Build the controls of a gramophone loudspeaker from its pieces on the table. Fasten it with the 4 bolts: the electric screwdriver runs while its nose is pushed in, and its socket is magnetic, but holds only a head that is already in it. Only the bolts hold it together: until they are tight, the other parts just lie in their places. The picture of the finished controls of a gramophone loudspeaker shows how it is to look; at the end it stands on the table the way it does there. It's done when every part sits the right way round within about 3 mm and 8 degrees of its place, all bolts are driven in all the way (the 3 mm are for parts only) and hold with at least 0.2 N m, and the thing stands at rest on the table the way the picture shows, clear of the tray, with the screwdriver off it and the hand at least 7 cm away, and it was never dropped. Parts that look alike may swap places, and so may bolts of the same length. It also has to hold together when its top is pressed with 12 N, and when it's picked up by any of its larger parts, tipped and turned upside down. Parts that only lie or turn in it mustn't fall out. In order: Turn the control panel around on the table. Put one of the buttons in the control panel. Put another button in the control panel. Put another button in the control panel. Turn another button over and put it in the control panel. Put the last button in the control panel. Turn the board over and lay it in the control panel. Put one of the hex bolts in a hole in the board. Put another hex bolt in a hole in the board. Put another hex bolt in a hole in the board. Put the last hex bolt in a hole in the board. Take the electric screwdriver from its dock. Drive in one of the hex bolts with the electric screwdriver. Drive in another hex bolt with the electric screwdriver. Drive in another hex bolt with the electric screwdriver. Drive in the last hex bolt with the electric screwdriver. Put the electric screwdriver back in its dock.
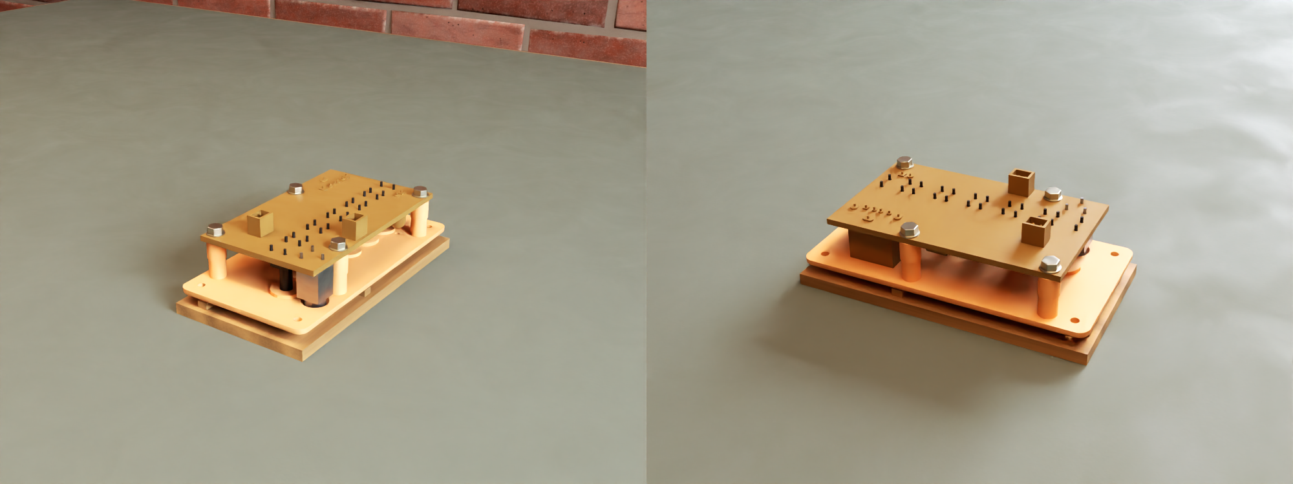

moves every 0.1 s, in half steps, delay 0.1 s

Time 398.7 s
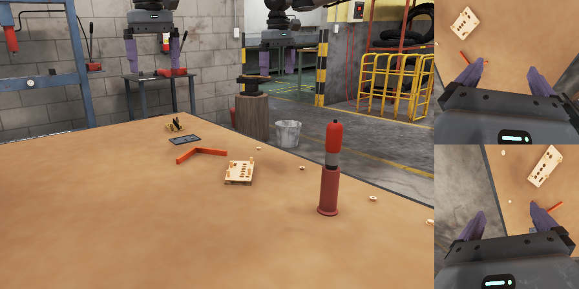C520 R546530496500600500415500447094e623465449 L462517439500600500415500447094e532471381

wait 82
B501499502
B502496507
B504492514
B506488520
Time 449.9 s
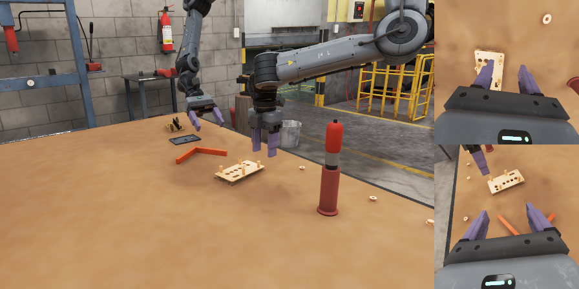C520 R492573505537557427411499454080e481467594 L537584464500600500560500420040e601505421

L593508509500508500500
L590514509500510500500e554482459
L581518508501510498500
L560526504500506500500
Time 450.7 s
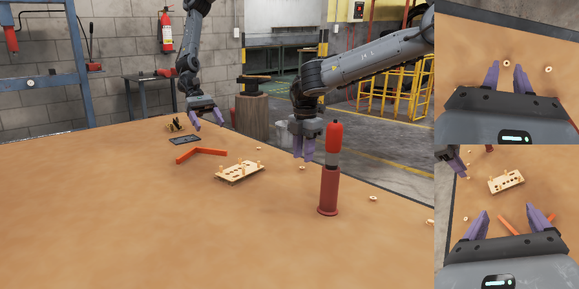C520 R492573505537557427411499454080e481467595 L562592467501600500553500415033e615500410

hold
L500500500
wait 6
L500504500
L498512499
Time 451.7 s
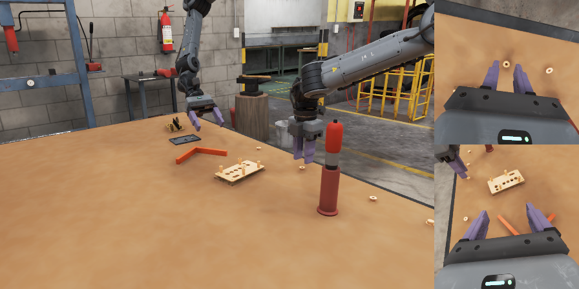C520 R492573505537557427411499454080e481467595 L562593467501600500553500415033e615500410

L497520498
L495524497
L498522496
L499516497
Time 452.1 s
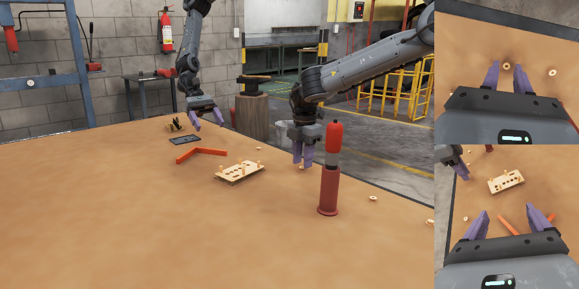C520 R492573505537557427411499454080e481467595 L561597466501600500553500415033e613500410

L500510500
hold
L502502501
L502500501500500500497
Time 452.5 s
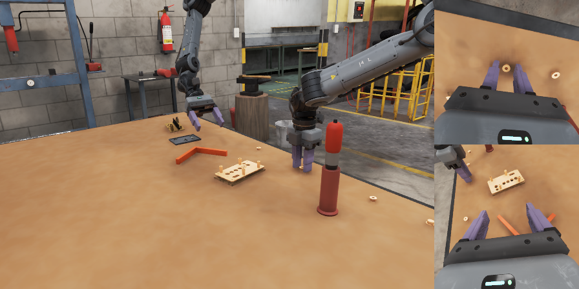C520 R492573505537557427411499454080e481467595 L561599466501600500553500415033e612500410

hold
hold
hold
L500500500500500500497
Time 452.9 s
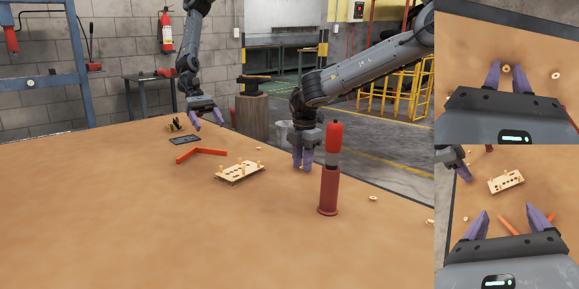C520 R492573505537557427411499454080e481467595 L561599466501600500553500415030e612500410

hold
L500500500500500500497
hold
L500500500500500500497
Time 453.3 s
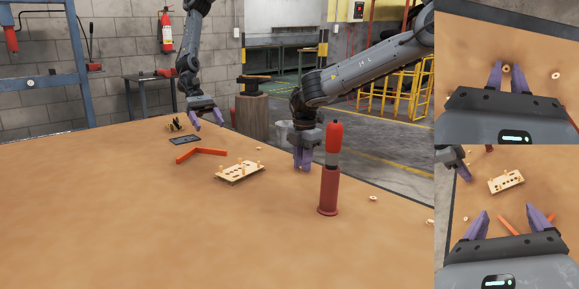C520 R492573505537557427411499454080e481467595 L561599466501600500553500415024e612500410

hold
L500500500500500500497
hold
L500500500500500500497
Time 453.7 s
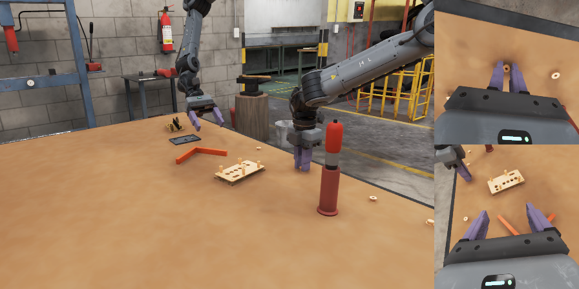C520 R492573505537557427411499454080e481467595 L561599466501600500553500415018e612500410

hold
L500500500500500500497
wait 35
L500496500e495496497
L500484500
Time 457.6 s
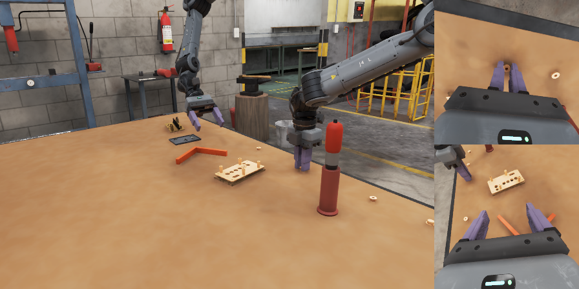C520 R492573505537557427411499454080e481467594 L561599466501600500553500415016e612500410

L497468498
L492454497500504500500
L481450497500512500500
L456456495500524500500
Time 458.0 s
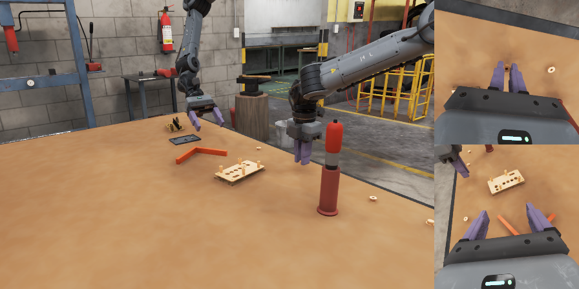C520 R492573505537557427411499454080e481467594 L560591466500600501551500414016e614500410

L432468491500536500500e442510515
L414480489500546500500
L406488486498552499500
L409494485498552499500
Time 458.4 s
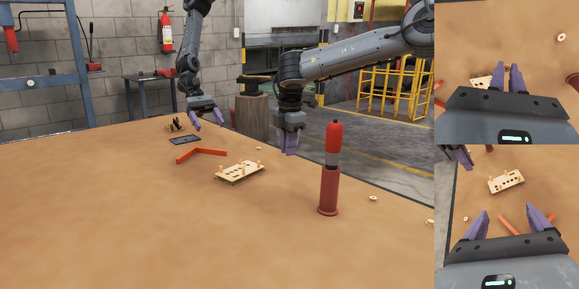C520 R492573505537557427411499454080e481467594 L544584463500600500523500403016e598501413

L409498485500552500500
L407500484500552500500
L404502482500554500500
L404506482500554500500
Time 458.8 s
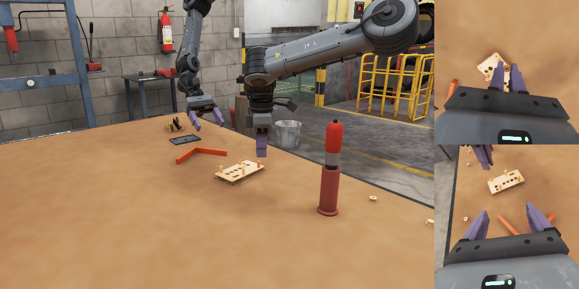C520 R492573505537557427411499454080e481467594 L524584460500600500482500402016e579496414

L412510485500548500500
L428516489500540500500
L450518493500530500500
L473516497500516500500
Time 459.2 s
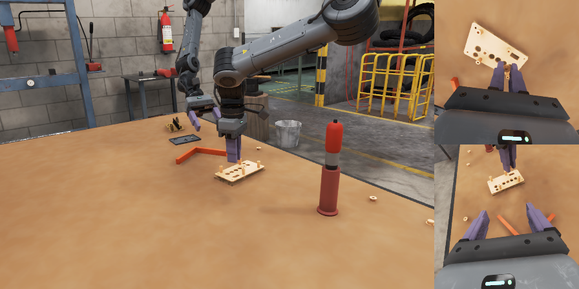C520 R492573505537557427411499454080e481467594 L506587457501600500450500413016e564491419

L491512499
hold
L500500500499500502500
L500500500
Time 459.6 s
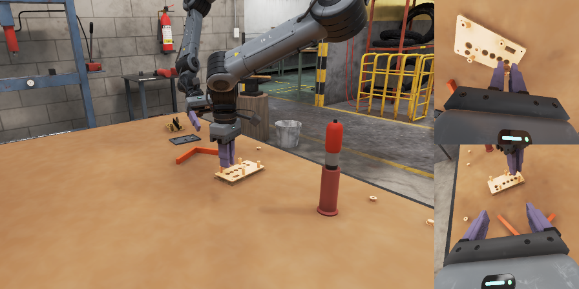C520 R492573505537557427411499454080e481467594 L503589457501600500446500416016e563490420

hold
hold
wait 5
L500504500
L500510500
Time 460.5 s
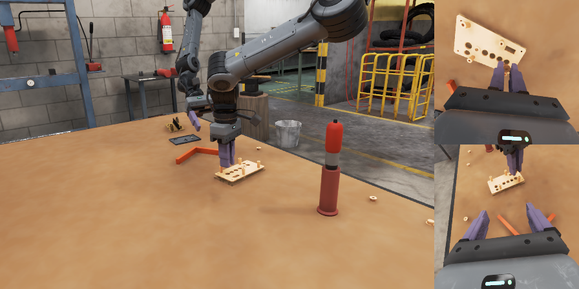C520 R492573505537557427411499454080e481467594 L503589457500600499446500416016e563491420

L500518500
L499522502
L499520502
L500516500
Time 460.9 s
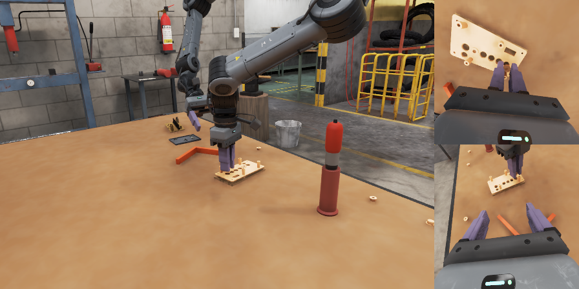C520 R492573505537557427411499454080e481467594 L503593457500600499446500416016e562491422

L501512498
L500510500
hold
L500504500
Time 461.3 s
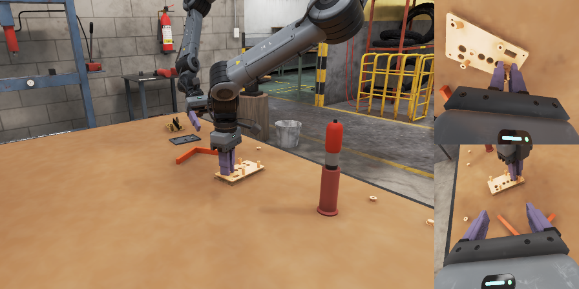C520 R492573505537557427411499454080e481467594 L503596457500600499446500416016e562491423

hold
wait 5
L500502500500500500505
hold
hold
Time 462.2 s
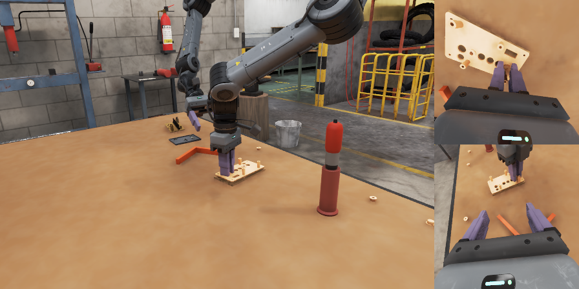C520 R492573505537557427411499454080e481467594 L503596457500600500446500416016e562491423

hold
hold
hold
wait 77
L502496501
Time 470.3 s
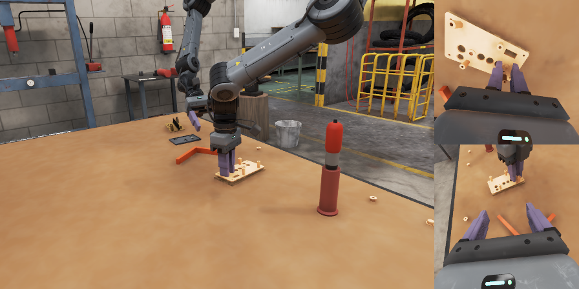C520 R492573505537557427411499454080e481467594 L503596457500600500446500416021e562491423

L502486501
L503470499e501492481
L504458498500500500511
L518456495
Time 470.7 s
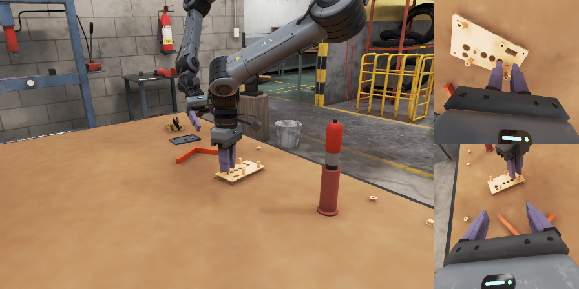C520 R492573505537557427411499454080e481467594 L504590457500600500446500416021e563490419

L539462495500498500500
L564476490
L584490486501496498500
L593498483
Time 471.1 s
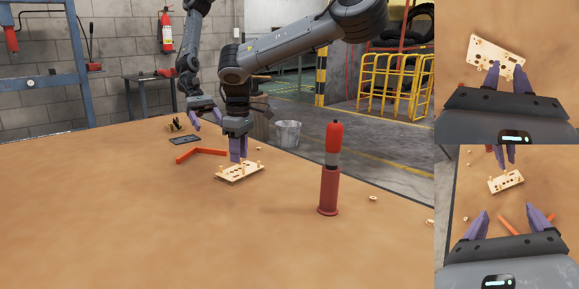C520 R492573505537557427411499454080e481467594 L517584455500600500448500415032e574492410

L595500484500498500500
L595500484500496500500
L596500482
L596502482501498498500
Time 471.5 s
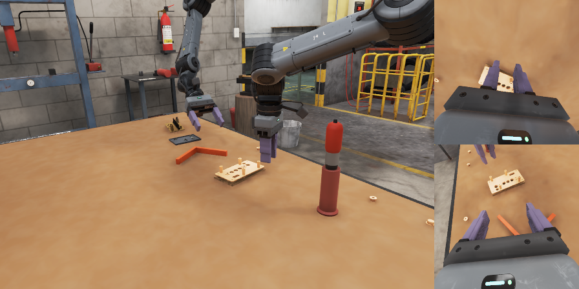C520 R492573505537557427411499454080e481467594 L538584451500600500450500414032e592492401

L598504483500496500500e571482461
L598506483500496500500
L595506484
L590508483500498500500
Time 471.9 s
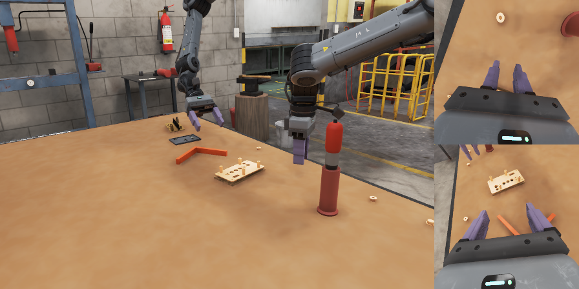C520 R492573505537557427411499454080e481467595 L560585447500600500452500413032e608487393

L585512484500496500500
L571520487
L552528491
L529528495
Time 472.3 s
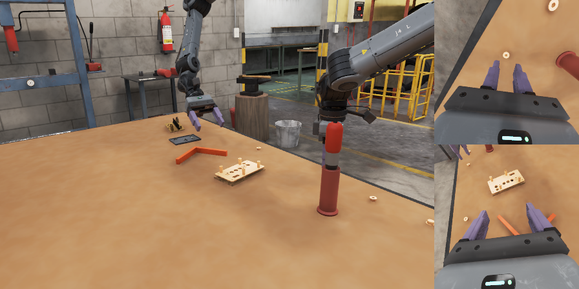C520 R492573505537557427411499454080e481467594 L576589444500600500453500412032e619483389

L513522499
L503514499
hold
hold
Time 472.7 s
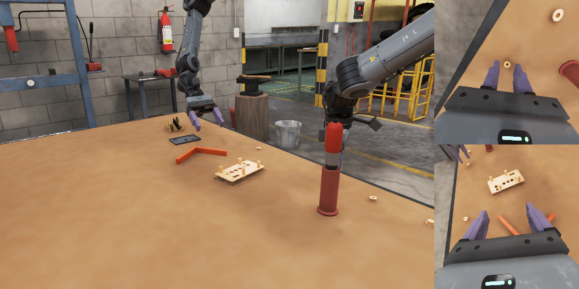C520 R492573505537557427411499454080e481467594 L577592444500600500453500412032e620483389

L500500500
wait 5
L500502500
L498508499
L498516499
L497522498
L498522499
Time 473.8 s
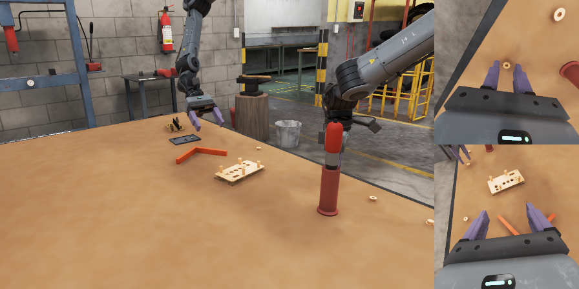C520 R492573505537557427411499454080e481467594 L577595444500600500453500412032e619484390

L499518502500498500500
L500514500
L500508500
hold
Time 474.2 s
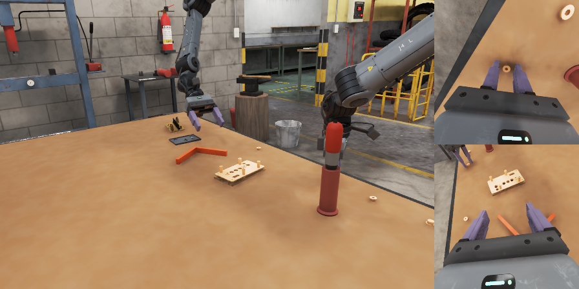C520 R492573505537557427411499454080e481467595 L577599444500600500454500411032e619486392

hold
L500500500500500500497
hold
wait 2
L500500500500500500497
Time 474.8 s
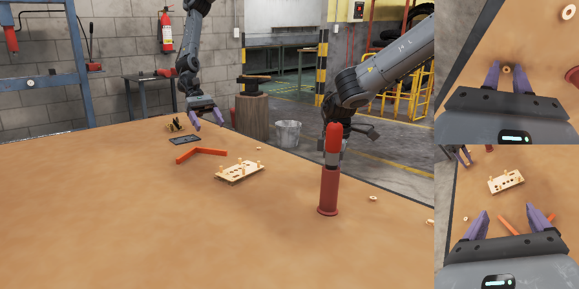C520 R492573505537557427411499454080e481467595 L577599444500600500454500411029e619486392

hold
L500500500500500500497
hold
L500500500500500500497
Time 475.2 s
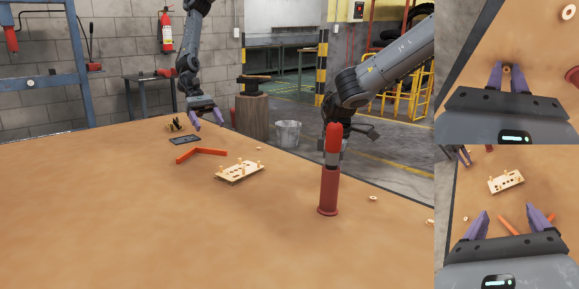C520 R492573505537557427411499454080e481467595 L577599444500600500454500411023e619486392

hold
L500500500500500500497
hold
L500500500500500500497
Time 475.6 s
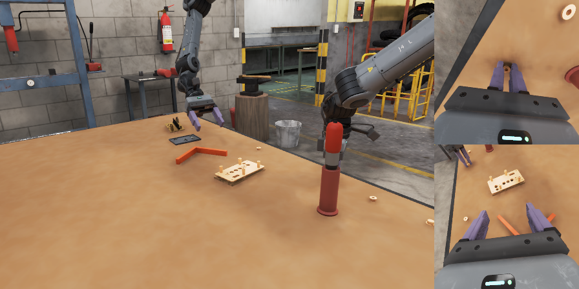C520 R492573505537557427411499454080e481467595 L577599444500600500454500411016e619486392

hold
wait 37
L500494500
L498482499
L496466499e499486487
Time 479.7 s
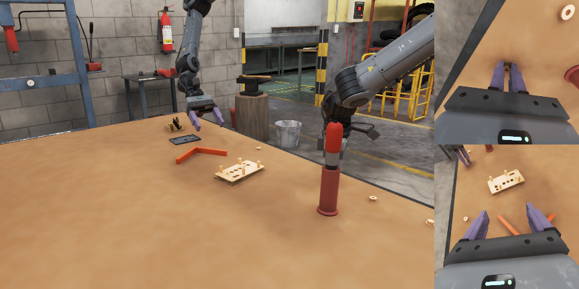C520 R492573505537557427411499454080e481467595 L577597444500600500454500411016e619485391

L489450502500496500500
L475448505500486500500
L453460512500474500500
L430474518500466500500
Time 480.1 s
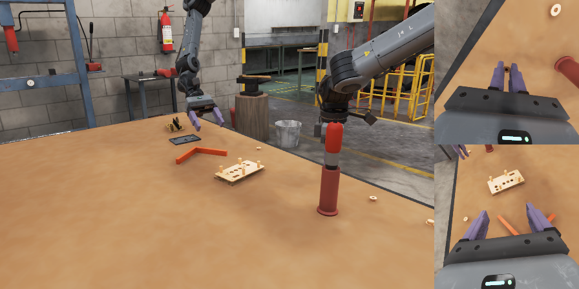C520 R492573505537557427411499454080e481467594 L571587445500600500464500407016e618484390

L414484522500458500500
L406492522500454500500
L404496522499452497500e432542551
L404496522499452497500
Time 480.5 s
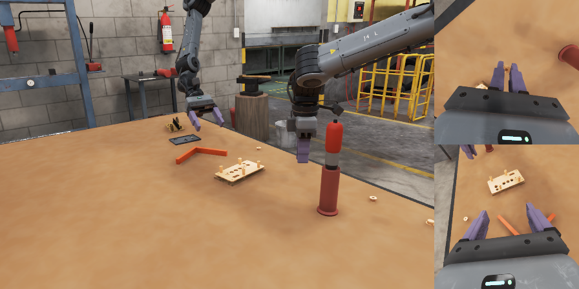C520 R492573505537557427411499454080e481467594 L551584449501600500497500400016e606493400

L404496522500452500500
L408500523500452500500
L407502520500452500500
L405504521499452502500
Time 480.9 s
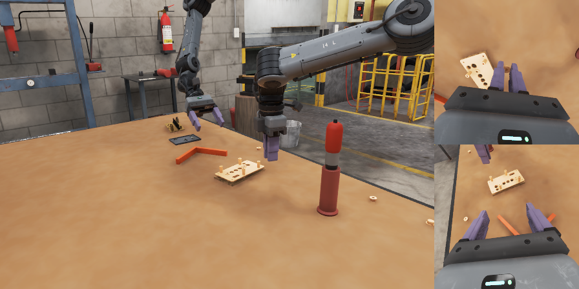C520 R492573505537557427411499454080e481467594 L529584454501600501534500406016e591499413

L405506524499454502500
L414508522500458500500
L427512516500464500500
L450516510499474502500
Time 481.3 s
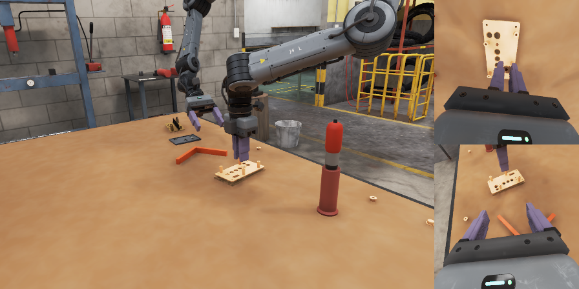C520 R492573505537557427411499454080e481467594 L510586459501600501563500422016e577500425

L475516505499486502500
L494512501
L498506499
L498502499499500502500
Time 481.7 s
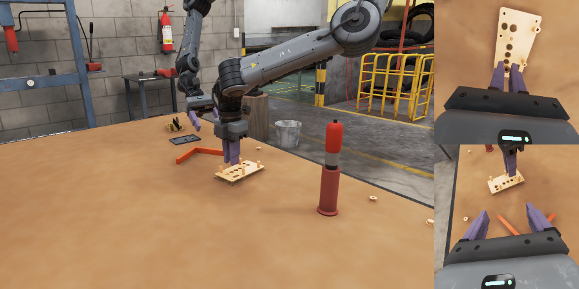C520 R492573505537557427411499454080e481467594 L507589459501600500567500426016e574499427

hold
hold
hold
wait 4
L502504501
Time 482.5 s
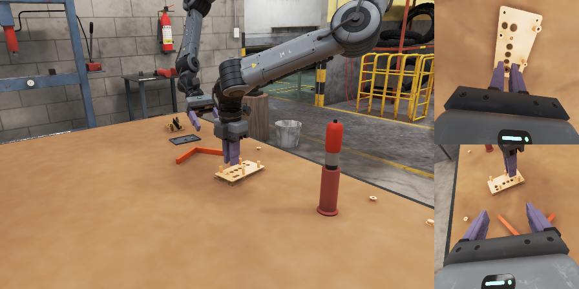C520 R492573505537557427411499454080e481467594 L507589459500600500567500426016e575500426

L502510501
L502518501501500498500
L502522501e491496499
L500520500
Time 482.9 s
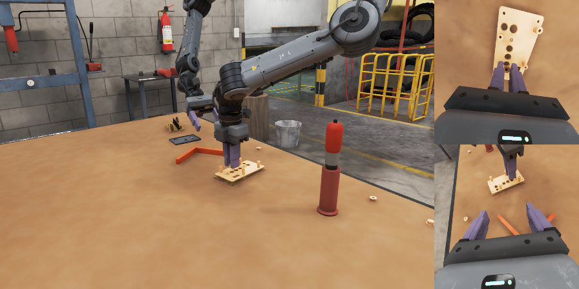C520 R492573505537557427411499454080e481467594 L507593460501600501567500426016e574499427

L501516498
L502512501
L502510501
L500506500
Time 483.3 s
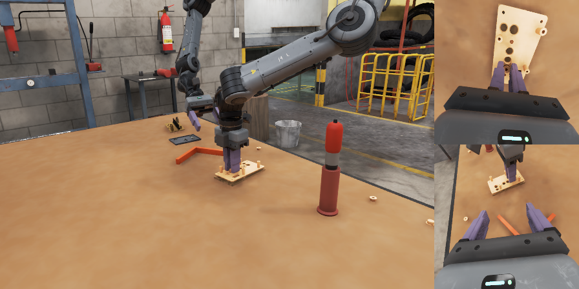C520 R492573505537557427411499454080e481467594 L507596460501600500567500426016e573499427

hold
L501502498
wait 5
L500500500500500500505
hold
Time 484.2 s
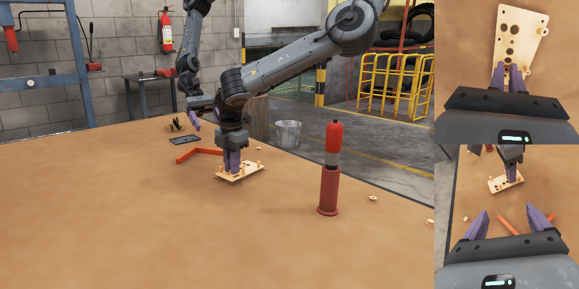C520 R492573505537557427411499454080e481467594 L507596460501600501567500426016e573499427

hold
hold
hold
hold
